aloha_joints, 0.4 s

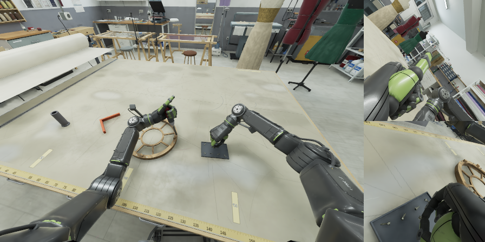R joints 59 35 -65 65 105 -89 -90, 471 -192 795, -11 1 -99, -41 91 5, 0, tips 18 41 105, 19 53 107, 7 45 63, -10 43 56, -22 41 51. L joints 32 9 -12 70 112 -65 6, 539 13 984, -37 -92 15, -93 36 -12, 0, tips 65 -95 79, 23 -33 65, 5 -31 66, -11 -31 66, -29 -45 76. Torso joints 393. Base. Head 0 45. Camera 105 -1 1364, 70 0 -71, 0 -100 0
[0.563, 0.154, -0.210, 1.221, 1.949, -1.136, 0.104, 0.00, 0.065, -0.095, 0.079, 0.023, -0.033, 0.065, 0.005, -0.031, 0.066, -0.011, -0.031, 0.066, -0.029, -0.045, 0.076, 1.035, 0.618, -1.143, 1.128, 1.838, -1.561, -1.562, 0.00, 0.018, 0.041, 0.105, 0.019, 0.053, 0.107, 0.007, 0.045, 0.063, -0.010, 0.043, 0.056, -0.022, 0.041, 0.051, 0.393, 0.000, 0.000, 0.000, 0.001, 0.787]

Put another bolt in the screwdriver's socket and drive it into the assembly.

[0.548, 0.109, -0.052, 1.035, 2.163, -1.319, -0.046, 0.00, 0.064, -0.096, 0.079, 0.022, -0.036, 0.061, 0.005, -0.035, 0.059, -0.011, -0.034, 0.060, -0.029, -0.045, 0.074, 1.046, 0.629, -1.131, 1.197, 1.842, -1.497, -1.131, 0.01, 0.019, 0.046, 0.103, 0.020, 0.048, 0.104, 0.007, 0.045, 0.063, -0.010, 0.043, 0.056, -0.022, 0.041, 0.051, 0.393, 0.000, 0.000, 0.000, 0.001, 0.787]
